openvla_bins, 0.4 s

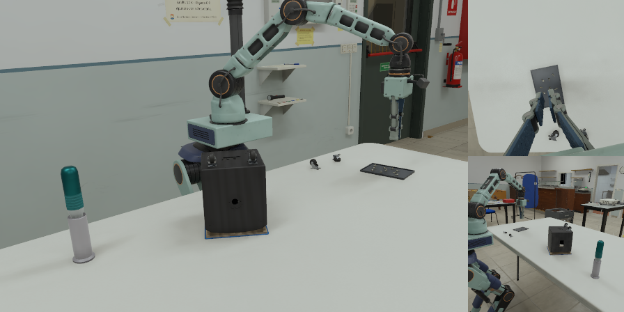R 525 -75 1302, 5 96 28, -64 24 -73, 12. Base. Camera 1216, -5 -96 -28

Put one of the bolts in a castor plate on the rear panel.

126 132 132 129 184 144 22 128 128 128
